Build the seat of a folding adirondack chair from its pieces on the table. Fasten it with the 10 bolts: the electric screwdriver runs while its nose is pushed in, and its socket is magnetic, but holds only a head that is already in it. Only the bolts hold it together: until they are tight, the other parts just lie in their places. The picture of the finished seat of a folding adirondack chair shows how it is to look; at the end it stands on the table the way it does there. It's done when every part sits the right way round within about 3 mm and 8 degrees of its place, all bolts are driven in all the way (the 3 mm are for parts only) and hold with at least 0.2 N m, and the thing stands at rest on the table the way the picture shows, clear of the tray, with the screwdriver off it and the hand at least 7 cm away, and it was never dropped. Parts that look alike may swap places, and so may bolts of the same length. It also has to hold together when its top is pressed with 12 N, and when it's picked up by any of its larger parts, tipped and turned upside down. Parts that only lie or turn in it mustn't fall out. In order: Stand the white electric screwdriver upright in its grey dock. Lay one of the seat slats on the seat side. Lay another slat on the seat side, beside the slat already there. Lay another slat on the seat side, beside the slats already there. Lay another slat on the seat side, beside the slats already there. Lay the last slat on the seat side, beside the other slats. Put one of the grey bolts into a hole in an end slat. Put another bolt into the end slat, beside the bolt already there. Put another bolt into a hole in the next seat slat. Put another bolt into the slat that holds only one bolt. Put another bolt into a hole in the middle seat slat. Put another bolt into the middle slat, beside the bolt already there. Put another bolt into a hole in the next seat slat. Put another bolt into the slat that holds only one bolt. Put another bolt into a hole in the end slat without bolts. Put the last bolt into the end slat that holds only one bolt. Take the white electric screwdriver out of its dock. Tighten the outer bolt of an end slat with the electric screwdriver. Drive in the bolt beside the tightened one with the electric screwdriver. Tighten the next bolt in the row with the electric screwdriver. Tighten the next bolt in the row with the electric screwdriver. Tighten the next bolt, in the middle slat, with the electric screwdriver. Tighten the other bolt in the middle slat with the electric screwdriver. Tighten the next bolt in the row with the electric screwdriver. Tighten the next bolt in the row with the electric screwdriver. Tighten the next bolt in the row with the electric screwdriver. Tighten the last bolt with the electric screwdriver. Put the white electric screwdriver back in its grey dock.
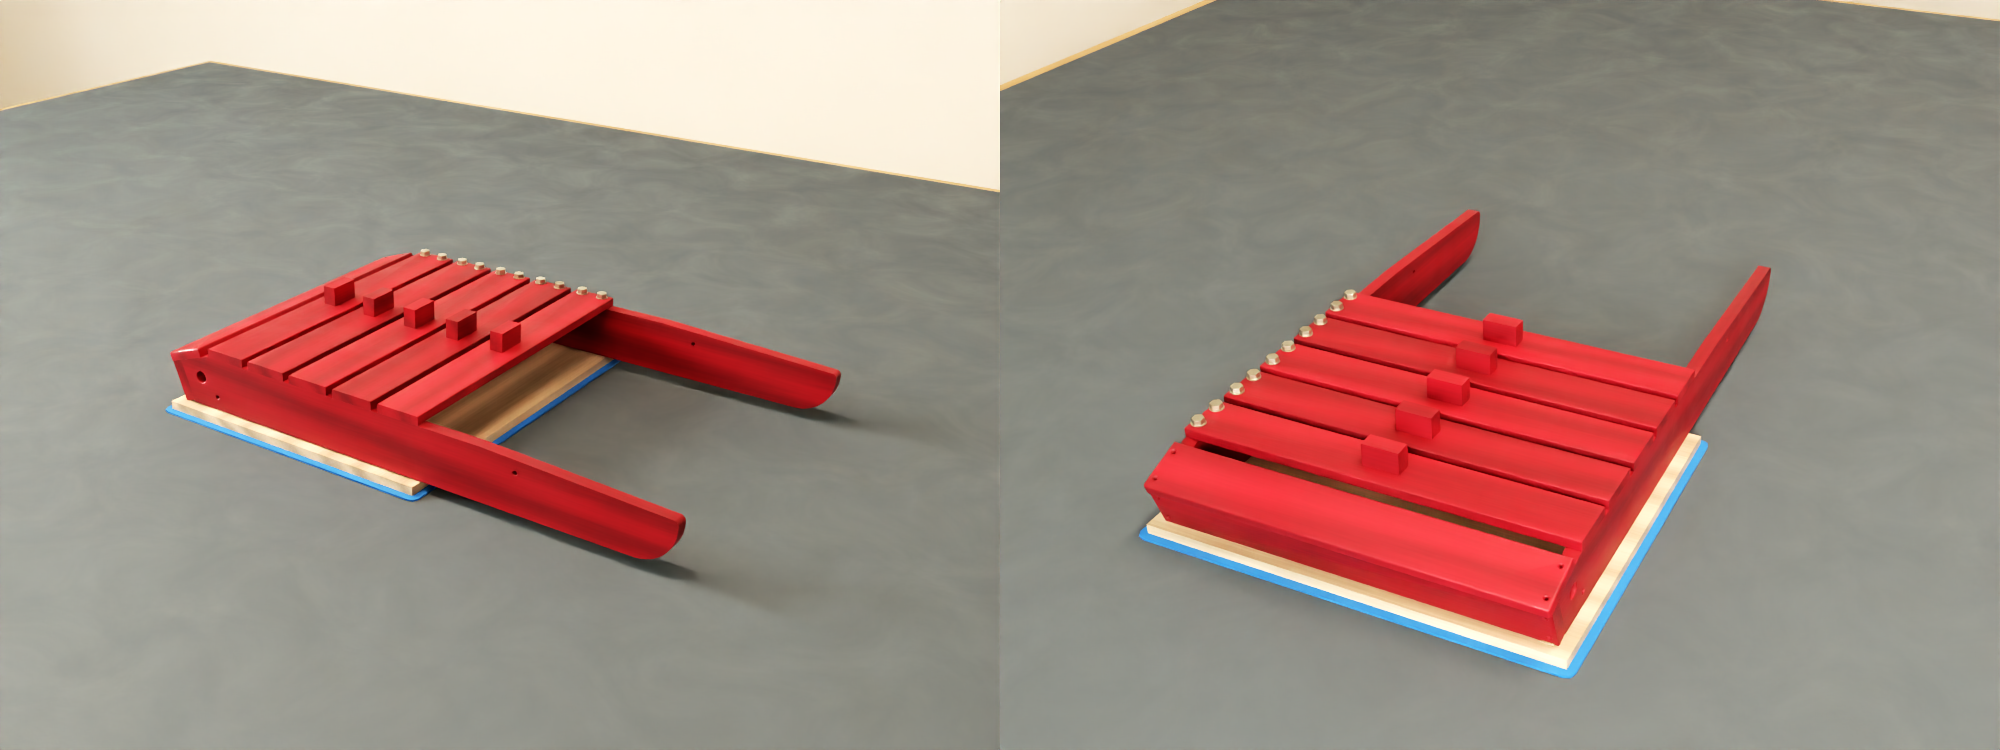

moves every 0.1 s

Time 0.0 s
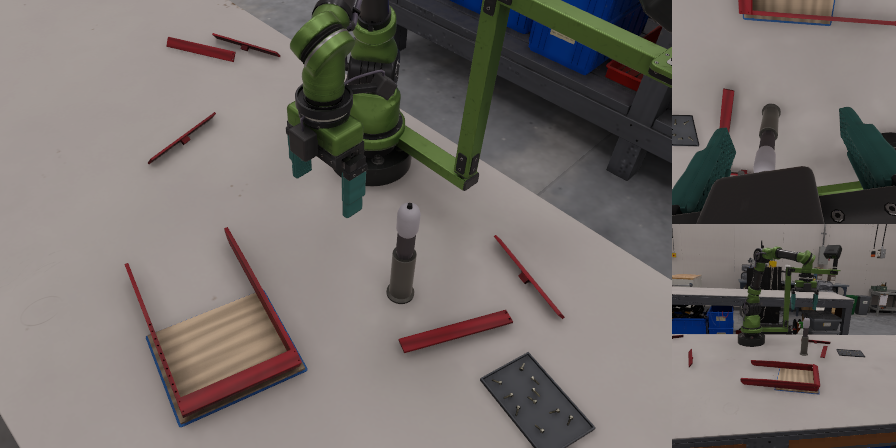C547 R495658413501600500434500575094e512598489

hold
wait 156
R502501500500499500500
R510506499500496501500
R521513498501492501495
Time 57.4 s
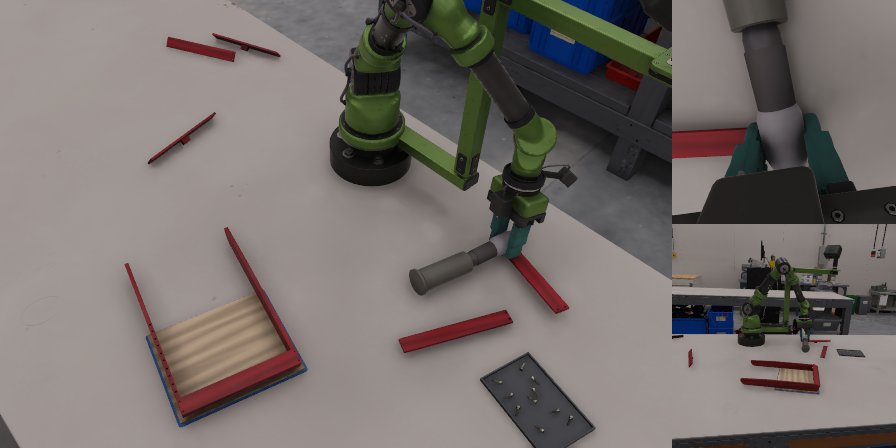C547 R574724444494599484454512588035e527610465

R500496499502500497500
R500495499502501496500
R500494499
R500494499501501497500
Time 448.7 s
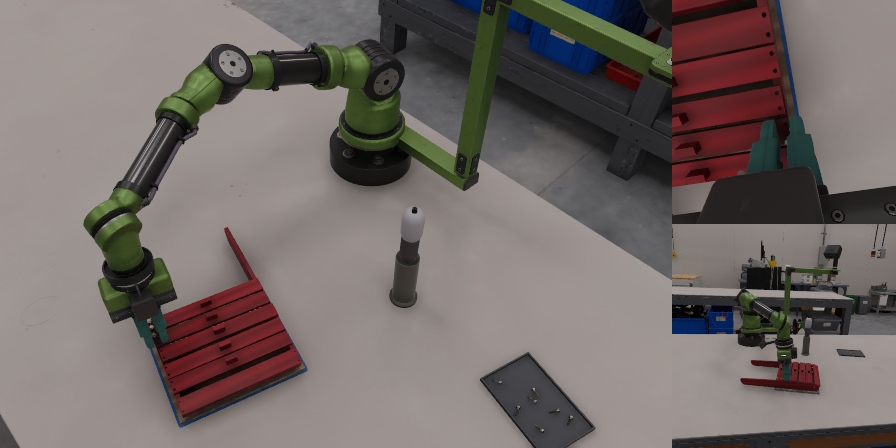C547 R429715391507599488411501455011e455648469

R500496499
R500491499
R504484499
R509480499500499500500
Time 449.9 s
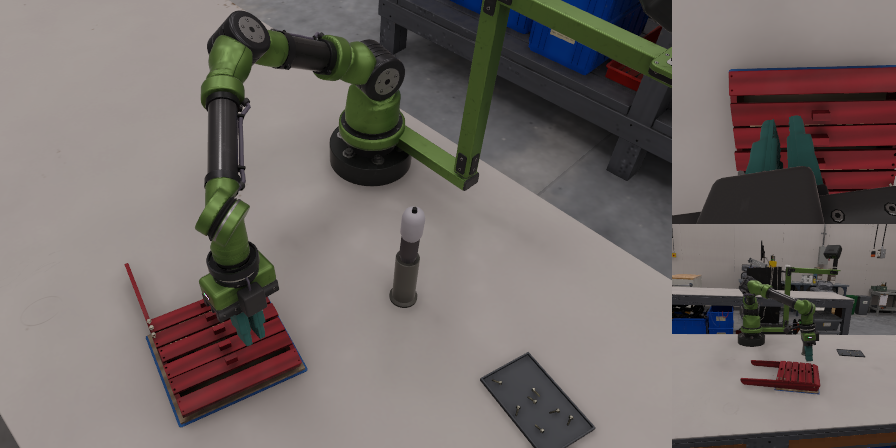C547 R470707387507599489420499440011e462634469

R552504496501493499500e509498490
R551505496500494499500
R551503496500494500500
R551500495500493500500
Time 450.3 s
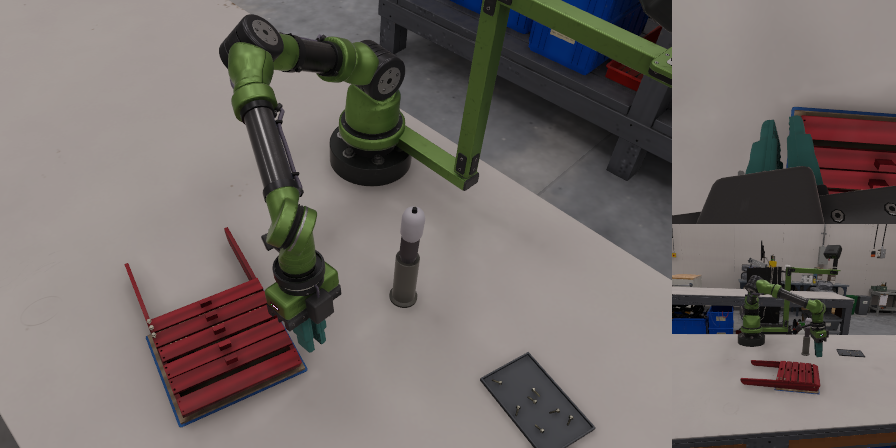C547 R492708385508599491426500432011e467633464

R551500494500493500500
R550502493500494499500e516503482
R550505493500494499500
R551507493500494500500
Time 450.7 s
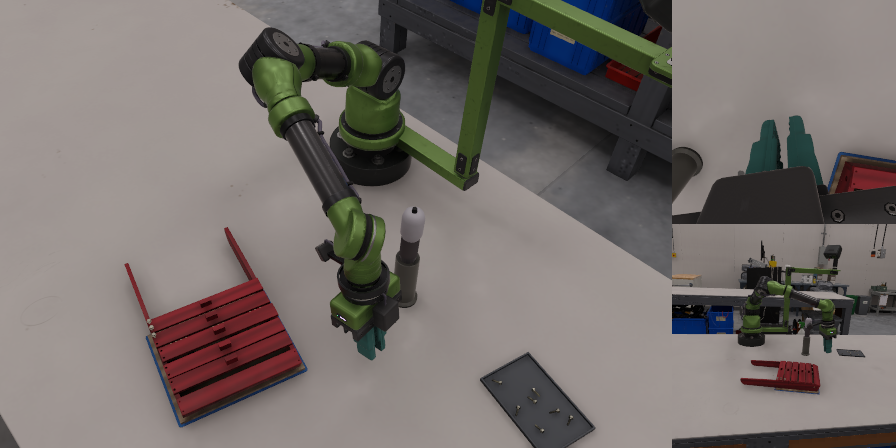C547 R514710382510599492433500426011e475634456

R550506493499494500500
R549504494499493500500
R549504495500493499500e523509481
R551505495500494499500
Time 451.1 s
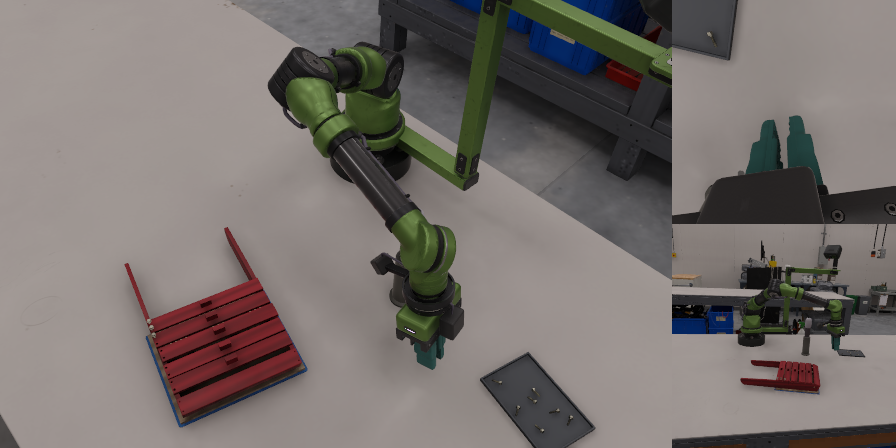C547 R535712379511599493441501420011e486636448

R552506495500494500500
R553506494500494500500
R550507494500494499500
R545510495500495499500
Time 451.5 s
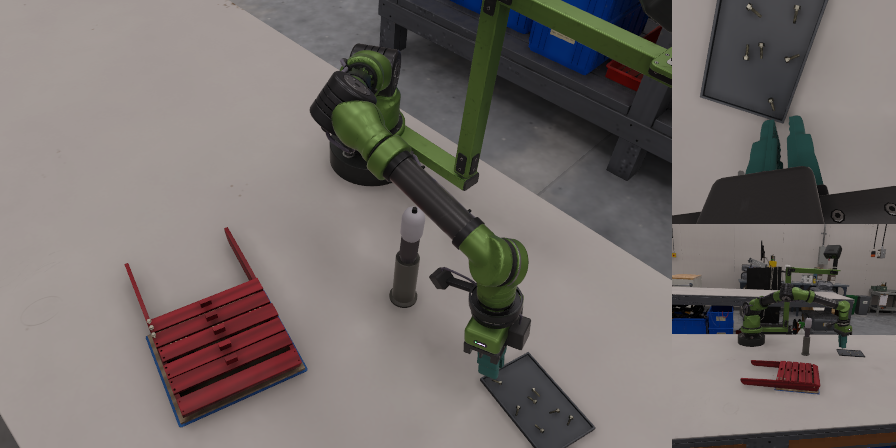C547 R557715377512599494448501415011e501641440

R529514497499497500500e519515490
R512517499
R502512499
R500505499
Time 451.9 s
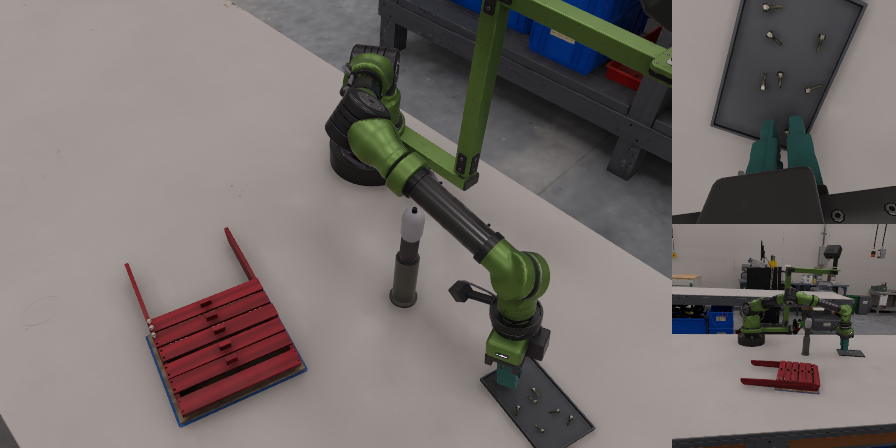C547 R563720376512599493450500414011e506646437

hold
hold
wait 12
R500501500
R500506500
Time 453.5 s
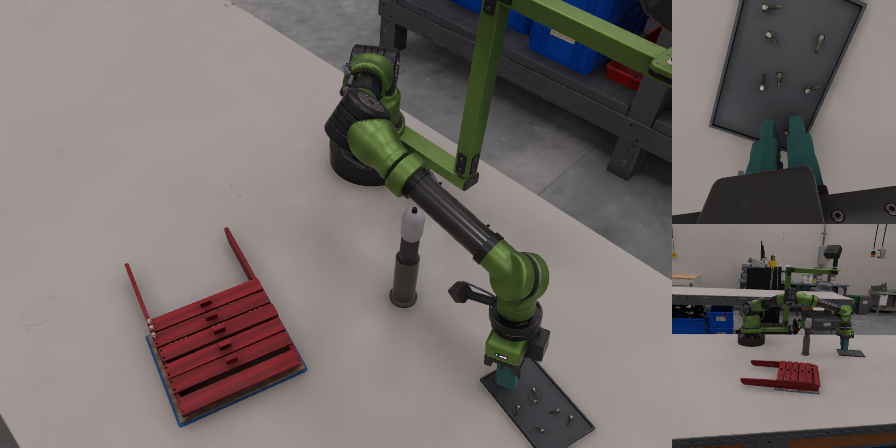C547 R563720376512599493449500414011e506646437

R499510500
R499510500
R500507499
R500506500
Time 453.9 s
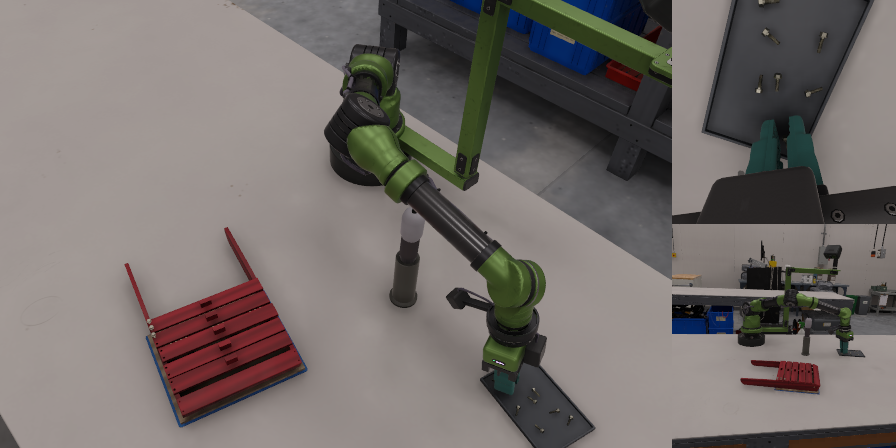C547 R562724376512599493450500414011e506648436

R500506500
hold
hold
R500500500500500500489
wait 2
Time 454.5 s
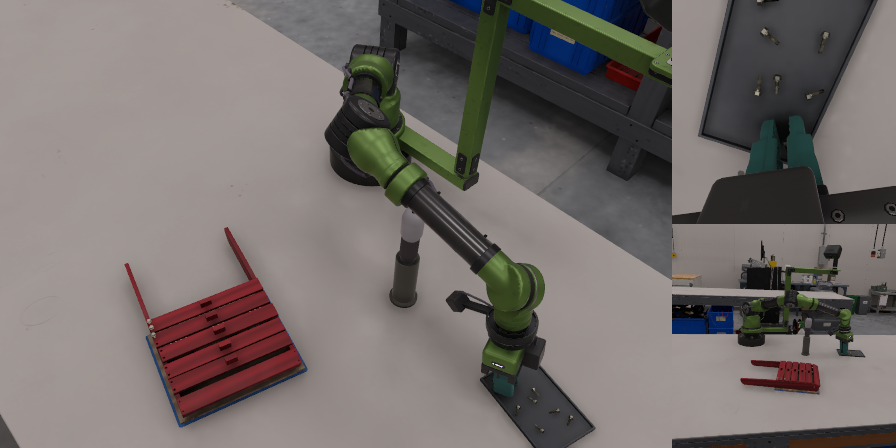C547 R562726376512599493449500414011e506649436

hold
hold
hold
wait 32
R500495500
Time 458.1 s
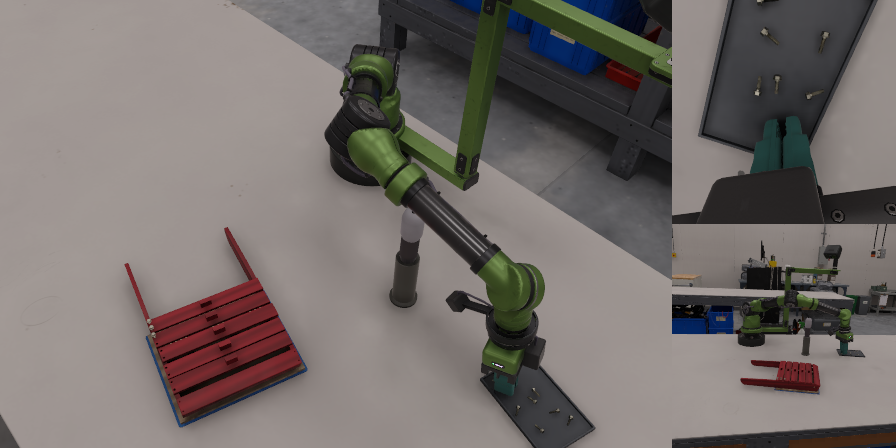C547 R562726376512599493449500414006e506649436

R499485501
R487479503502504501500
R469481507505511503500
R456486509507517504500
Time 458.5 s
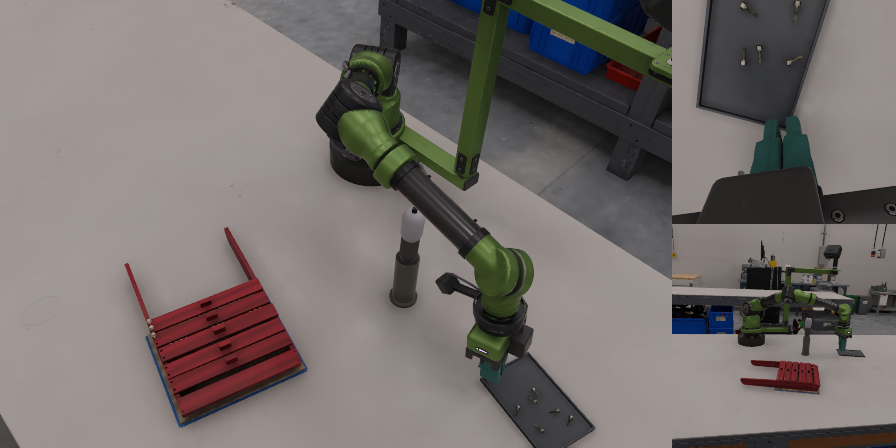C547 R554718378509600497440502420006e503644439

R450488510508519504500e478488510
R449489509508520504500
R449491509507521505500
R449492510506522505500
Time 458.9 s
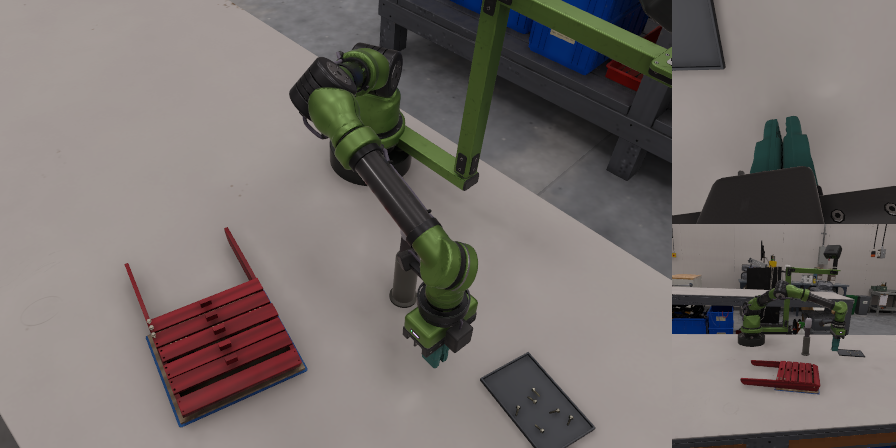C547 R532713382502600505419505442006e494638444

R449491511505523505500e479489514
R449491511504523504500
R450492510503523504500
R449493509503524504500
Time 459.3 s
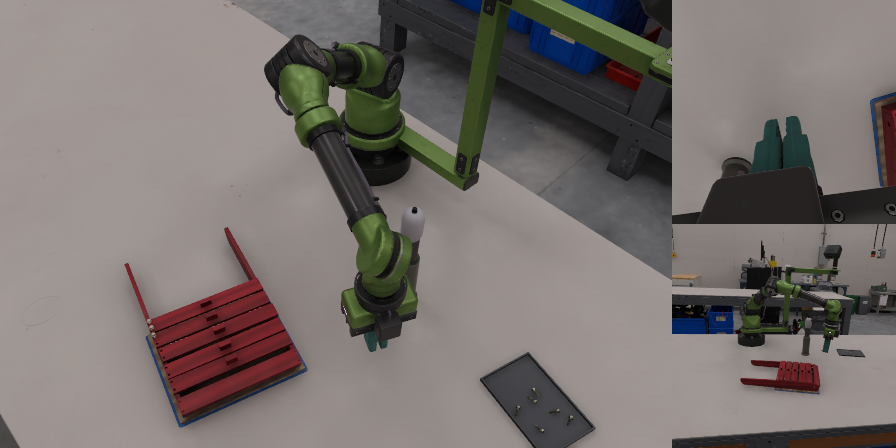C547 R510710387499599511403502474006e485633450

R449493508502525504500
R447492507500525504500
R447494507500525504500e482496515
R447495508499525504500
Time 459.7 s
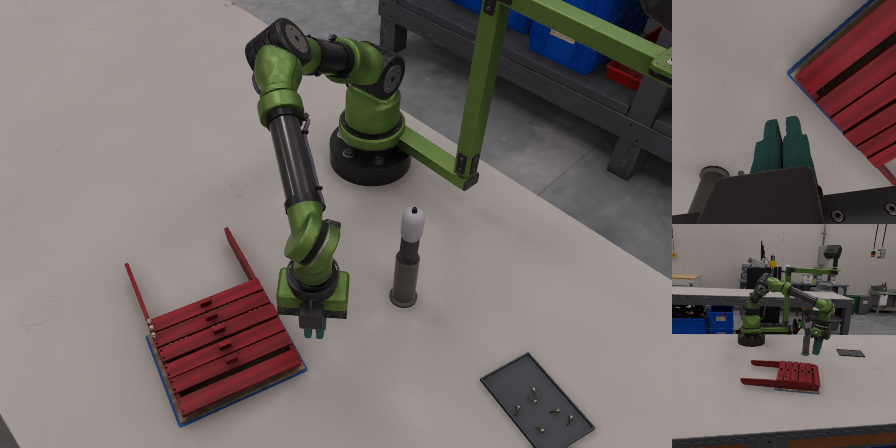C547 R487707390498599512401497512006e478630457

R449496509498526504500
R449496510496526504500
R448497510495526504500
R448498509495526504500
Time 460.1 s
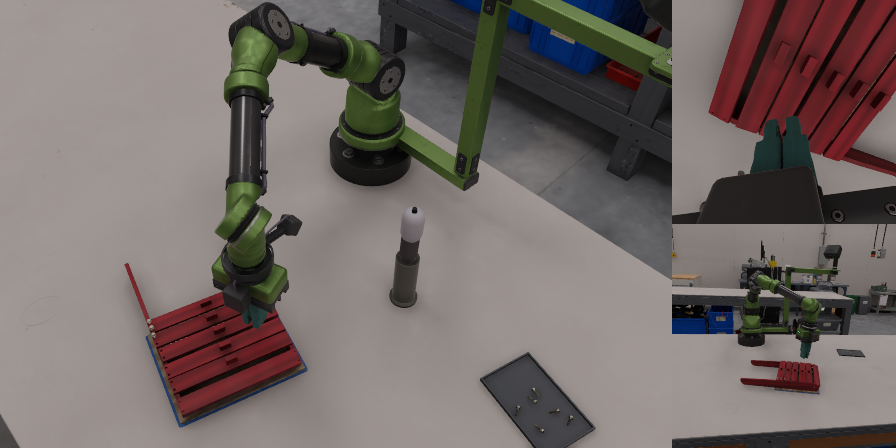C547 R465705394496600507413493550006e472628464

R450500507494526504500e484502515
R451500506493526504500
R450500506492526504500
R452502506492524504500
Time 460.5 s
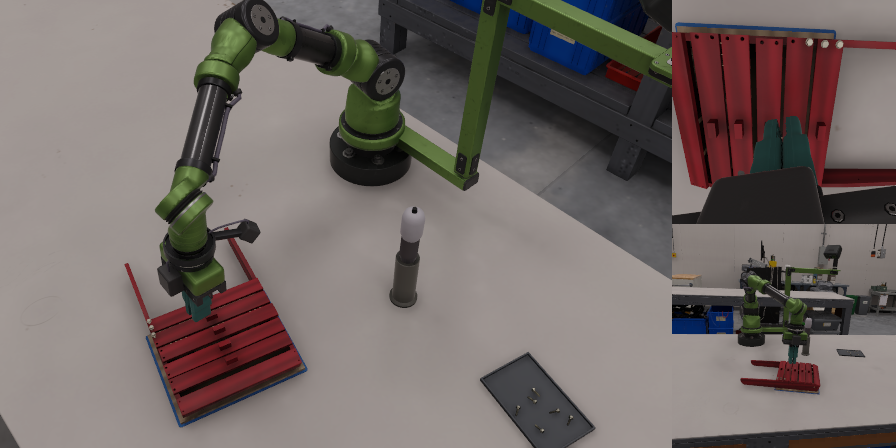C547 R443705397492600499439496580006e466629471

R458506506492521503500
R471512504494515502500
R486517501
R496516500
